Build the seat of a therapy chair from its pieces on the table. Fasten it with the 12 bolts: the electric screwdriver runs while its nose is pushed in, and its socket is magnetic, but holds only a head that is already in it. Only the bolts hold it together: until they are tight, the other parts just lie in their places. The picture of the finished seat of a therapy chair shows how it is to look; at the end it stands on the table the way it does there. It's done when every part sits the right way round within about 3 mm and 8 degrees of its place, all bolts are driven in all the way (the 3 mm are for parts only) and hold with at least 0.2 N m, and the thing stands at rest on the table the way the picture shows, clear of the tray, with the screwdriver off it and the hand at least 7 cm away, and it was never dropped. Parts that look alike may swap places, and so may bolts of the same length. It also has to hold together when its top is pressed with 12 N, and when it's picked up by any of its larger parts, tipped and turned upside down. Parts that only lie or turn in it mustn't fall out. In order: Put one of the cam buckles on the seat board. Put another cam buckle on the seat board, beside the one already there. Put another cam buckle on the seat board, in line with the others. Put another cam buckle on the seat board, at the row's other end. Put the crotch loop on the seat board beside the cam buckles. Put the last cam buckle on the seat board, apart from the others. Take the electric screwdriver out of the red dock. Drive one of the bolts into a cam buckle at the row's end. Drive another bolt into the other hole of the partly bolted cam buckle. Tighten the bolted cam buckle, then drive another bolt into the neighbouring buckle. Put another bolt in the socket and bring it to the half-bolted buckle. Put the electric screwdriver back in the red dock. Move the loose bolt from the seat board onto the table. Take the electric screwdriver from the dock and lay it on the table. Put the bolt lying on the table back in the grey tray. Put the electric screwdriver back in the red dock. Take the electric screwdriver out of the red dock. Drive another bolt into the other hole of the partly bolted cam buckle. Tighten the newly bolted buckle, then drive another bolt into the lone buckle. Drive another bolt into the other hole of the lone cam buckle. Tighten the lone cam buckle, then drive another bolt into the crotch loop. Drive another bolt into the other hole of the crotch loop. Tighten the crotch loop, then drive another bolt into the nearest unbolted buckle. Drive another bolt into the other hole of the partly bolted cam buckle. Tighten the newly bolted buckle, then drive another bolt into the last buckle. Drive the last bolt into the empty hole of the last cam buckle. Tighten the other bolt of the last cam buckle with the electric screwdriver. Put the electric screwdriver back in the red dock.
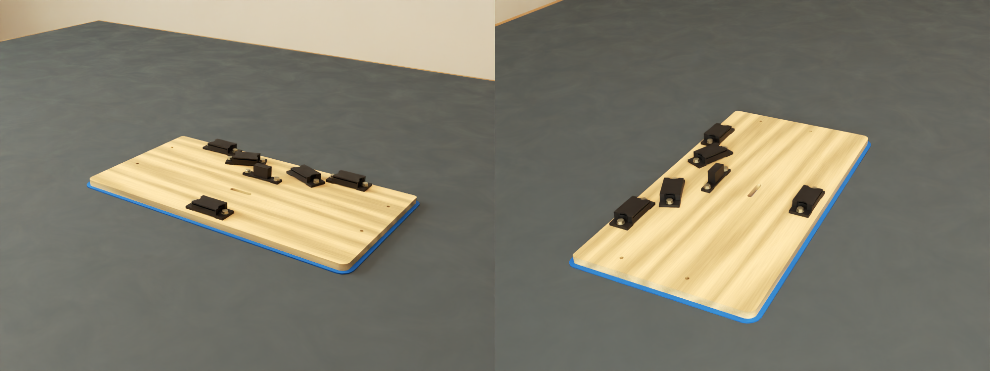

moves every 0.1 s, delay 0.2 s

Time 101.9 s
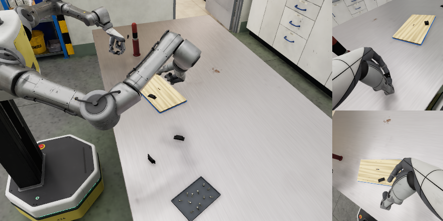C542 R495647471418543538557570544017t516528622i518574623m507547580r489543571e451627390 L429681573481590461402480500004t517463622i520435623m507451568r489453560e333633631

R495502525513516519500 L533473470485482513500t502485495
R497504524513520517500 L534475473483481512500t502485494
R497505525512523515500 L536477475482481511500t502485494
R496505527512525512500 L538478476481481510500t502485494
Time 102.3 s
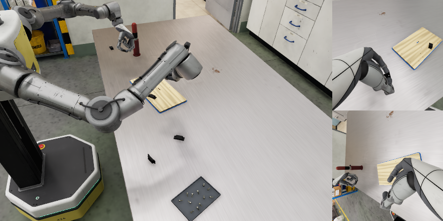C542 R494647484422510561545577546017t516528622i518574623m507547580r489543571e449638390 L444668559478574436411458482004t517463622i520435623m507451568r489453560e353636627

R496506529510527509500e484522481 L537479476480480508500t502486495
R496507532508528506500 L534481475479479506500t502486495
R495507531505528503500 L529484477479480505500t502486495
R494507529503525501500 L524487479481482503500t502486495
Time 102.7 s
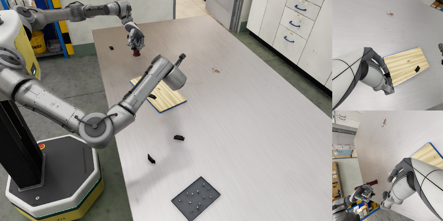C542 R494649499450489586550577539017t516528622i518574623m507547580r489543571e443647383 L462658547492548413425439474004t517463622i520435623m507451568r489453560e366640620

R494505526502522500500 L523489480482483501500t502486495
R493503522502518500500 L527491479480482500500t502486495
R493500516502513500500 L533492477478480499500t502486495
R496499508501507499500 L536493475477479497500t502486495
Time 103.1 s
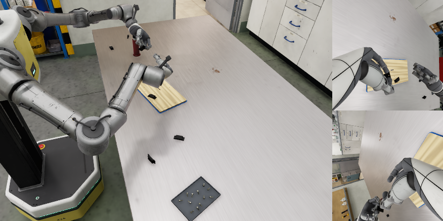C542 R494652511480487597559578523017t516528622i518574623m507547580r489543571e441649381 L474652538514521403435428475004t517463622i520435623m507451568r489453560e371649615

R498498502501503499500 L534495475478480496500t502486495
L525496481484485496500
L516497489489489497500
R498499500 L507498496
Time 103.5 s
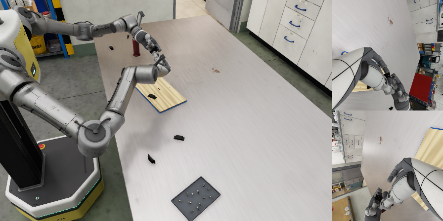C542 R494652513486486598560577520017t516528622i518574623m507547580r489543571e440654383 L490649528539491409438424481004t517463622i520435623m507451568r489453560e377665602

hold
L498499500
hold
hold
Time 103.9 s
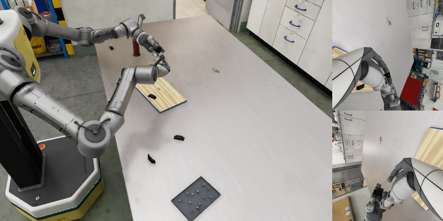C542 R493652513486486598561577520017t516528622i518574623m507547580r489543571e440654383 L492648527544486411438423481004t517463622i520435623m507451568r489453560e378668598

hold
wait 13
R498499502
R496499507
R495499513500500499500
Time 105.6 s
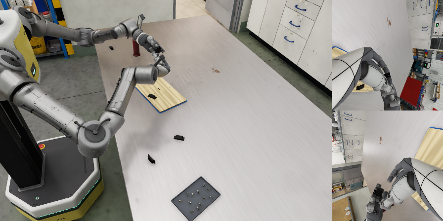C542 R493652513486486598561577520017t516528622i518574623m507547580r489543571e440654383 L492648527544486411438424481004t517463622i520435623m507451568r489453560e377668598

R494500519501500499500
R493500521501501498500
R493499519
R494499515e504505514
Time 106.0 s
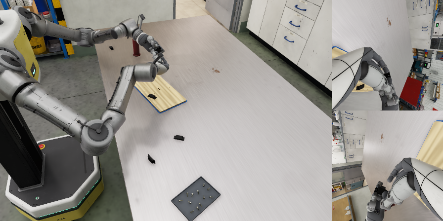C542 R491652520486485598562576520017t516528622i518574623m507547580r489543571e440659390 L492648527544486411438424481004t517463622i520435623m507451568r489453560e378668598

R495499511 Le501499501
R496500509
R497499507 Li501514494
R497499506 Lt503485495
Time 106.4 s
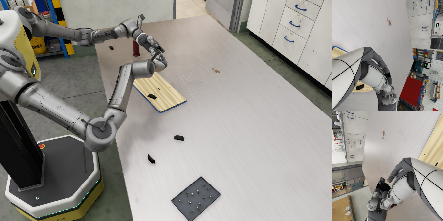C542 R489652526486485598563575520017t516528622i518574623m507547580r489543571e441661395 L492648527544486411438424481004t517463622i520435623m507451568r489453560e378668599

hold
hold
hold
hold
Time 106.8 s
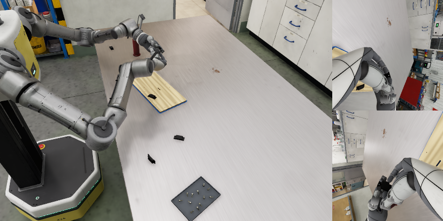C542 R489652528487485598562575520017t516528622i518574623m507547580r489543571e441662396 L492648527544486411438424481004t517463622i518435623m507451568r489453560e378668599

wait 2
Li503514493
hold
Rt500502500i500498500
Rt501504500i500496500 Lt503486495
hold
Rt500504500i500496500
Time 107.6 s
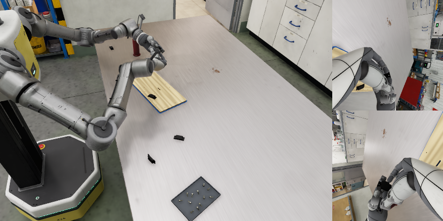C542 R489652527487485598562575520016t516528622i518573623m507547580r489543571e441662396 L492648527544486411438424481004t517463622i519435623m507451568r489453560e378668599

Rt501504500i501496500
Rt501504500i501496500
Rt501504500i501496500
Rt500499500i500496500 Lt503486495
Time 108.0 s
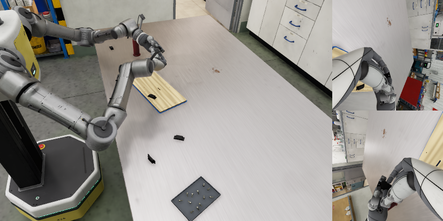C542 R489652527487485598562575520008t517533622i518569623m507547580r489543571e441662396 L492648527544486411438424481004t517463622i519435623m507451568r489453560e378668599

Ri500496500 Lt503486495
Rt500504499i500497499m500500499
Rt501510498i501494497m500500497r500500497
Rt501514496i501491495m500500496
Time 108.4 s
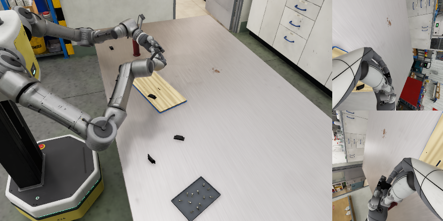C542 R489652527487485598562575520007t517533622i519565624m507547580r489543571e441662396 L492648527544486411438424481004t517463622i519435623m507451568r489453560e378668599

Rt501512496i502491495r500500497
Rt501512496i502489495m500500497r500500497
Rt501512497m500500497r500500497
Rt501512497m500500497r500500497
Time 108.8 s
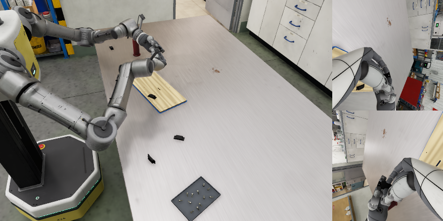C542 R489652527487485598562575520004t517536622i519565623m507547576r489543568e441662396 L492648527544486411438424481004t517463622i519435623m507451568r489453560e378668599

Rt501512497i502490496m500500497r500501497 Lt504486495
Rt501512496m500500497r500501497 Lt504486495
Rt501512496m500500497r500501497 Lt504486495
Rt501511496m500500497r500501498 Lt504486495
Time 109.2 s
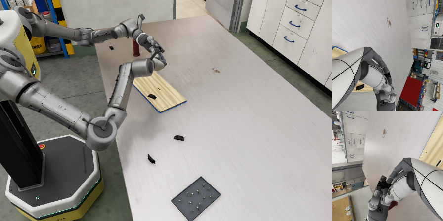C542 R489652527487485598562575520004t517536622i519565623m507547572r489544564e441662396 L492648527544486411438424481004t517463622i519435623m507451568r489453560e378668599

Rt501511496i501489495m500501497r500501498 Lt504486495
Rt501511496r500501499 Lt504486495
Rt501511496r500502499 Lt503488496i501513494
Rt501511496m500501499 Lt501495499i500505498
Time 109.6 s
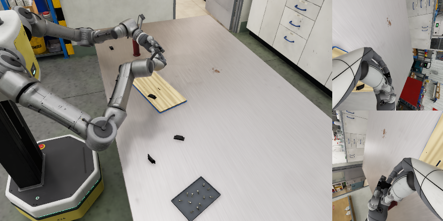C542 R489652527487485598562575520004t517536622i519565623m507548569r489545561e441662396 L492648527544486411438424481004t517463622i519435623m507451568r489453560e378668599

Rt501511496 Lt500501500i501500500
Rt501512496 Li501500500
Rt501511496 Li501500500
Rt501511496 Lt500501500i500499500
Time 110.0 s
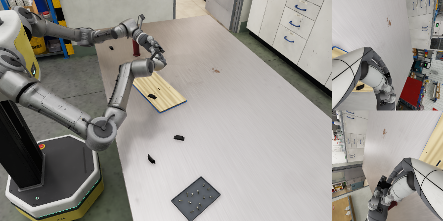C542 R489652527487485598562575520005t517536622i519565623m507549567r489547560e441662396 L492648527544486411438424481006t517464622i519433624m507451568r489453560e378668599

Rt501511496 Lt500502500i500498500
Rt500511497 Lt499507499i499494499m500501503r500501502
Rt500511497 Lt499507500i498492499m500502507r500502506
Rt500511497 Li498495500m500502508r500503508
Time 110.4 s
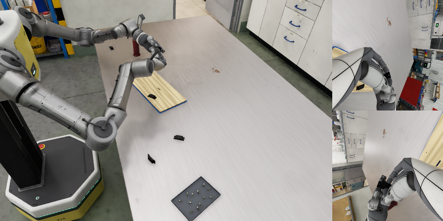C542 R489652527487485598562575520005t517536621i519565623m507549567r489547560e441662396 L492648527544486411438424481009t517466622i519431624m507451568r489453560e378668599

Rt500511496 Lm500501508r500502507
Rt500511496 L498499503t500501500i500501500m500500506r500501505
Rt500511496 L497499508i500501500r500500503
Rt500511497 L495499515
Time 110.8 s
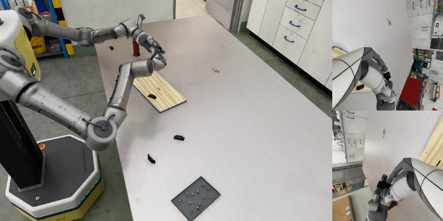C542 R489652527487485598562575520005t517536622i519565623m507549567r489547560e441662396 L492648527544486411438424481017t516472622i517425624m507453577r489457568e377668599

Rt500511497 L493498521r500500501
Rt500511497 L492498524
Rt500511496 L491498523e487491515
Rt500511496 L493498518m500500501
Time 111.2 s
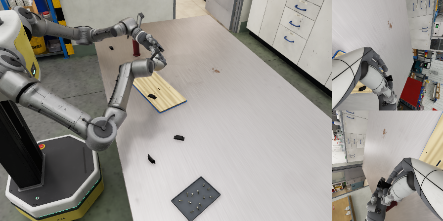C542 R489652528486485598562575520005t517536622i519565623m507549567r489547560e441662396 L490648535544486411438424481017t516473622i517426624m507453580r489457571e373666604

Rt500511496 L495499512
Rt500511496 L497500506
Rt500511497 L499499502
Rt500511497
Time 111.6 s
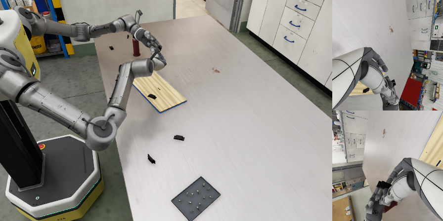C542 R489652528487485598562575520005t517536622i519565623m507549567r489547560e441662396 L488648542544486411438424481017t516473622i517426624m507453580r489457571e369664608

Rt500511497
Rt500511496
Rt500511496
Rt500511496
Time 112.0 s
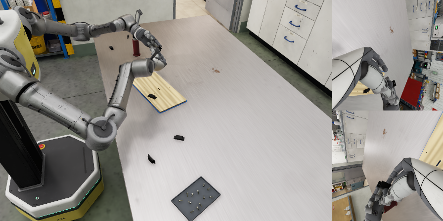C542 R489652528487485598562575520005t517536622i519565623m507549567r489547560e441662396 L488648542544486411438424481017t516473622i517426624m507453580r489457571e369664608

Rt500511497
Rt500511497
Rt500511497
Rt500511496
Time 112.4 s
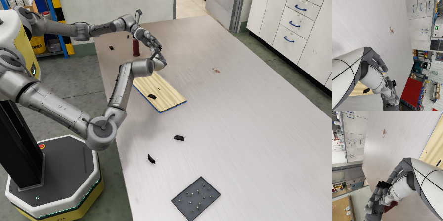C542 R489652528487485598562575520005t517536622i519565623m507549567r489547560e441662396 L488648542544486411438424481017t516473622i517426624m507453580r489457571e369664608

Rt500511496
Rt500511496
Rt500511497
Rt499511497
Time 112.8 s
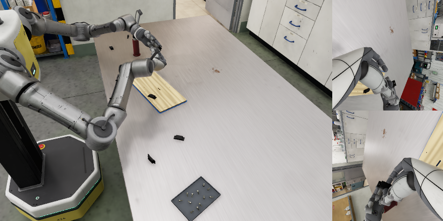C542 R489652528487485598562575520005t517536622i519565623m507549567r489547560e441662396 L488648542544486411438424481017t516473622i517426624m507453580r489457571e369664608

Rt499511497
Rt499511496
Rt499511496
Rt499511496
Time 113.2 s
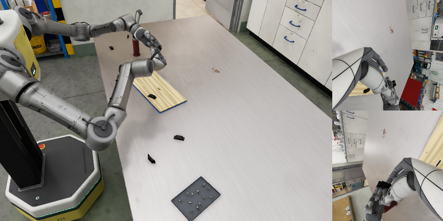C542 R489652528487485598562575520005t517536622i519565623m507549567r489547560e441662396 L488648542544486411438424481017t516473622i517426624m507453580r489457571e369664608

Rt499511496
Rt499511497
Rt499511497
Rt499511497
Rt499511496
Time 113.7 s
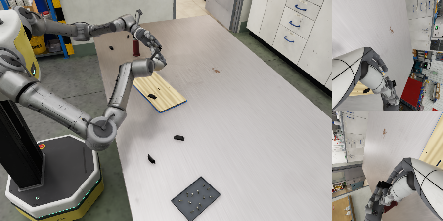C542 R489652528487485598562575520005t517536622i519565623m507549567r489547560e441662396 L488648542544486411438424481017t516473622i517426624m507453580r489457571e369664608

Rt499511496
Rt499511496
Rt499511496
Rt499511497
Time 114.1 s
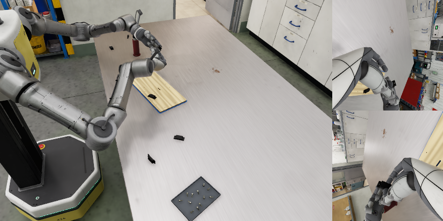C542 R489652528487485598562575520005t517536622i519565623m507549567r489547560e441662396 L488648542544486411438424481017t516473622i517426624m507453580r489457571e369664608

Rt499511497
Rt499511497
Rt499511496
Rt499511496
Rt499511496
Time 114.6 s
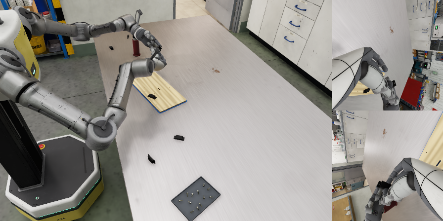C542 R489652528487485598562575520005t517536622i519565623m507549567r489547560e441662396 L488648542544486411438424481017t516473622i517426624m507453580r489457571e369664608

Rt499511496
Rt499511497
Rt499511497
Rt499511497
R499500498498499499500t499511496 L495499501501500502500t500499500i500502500
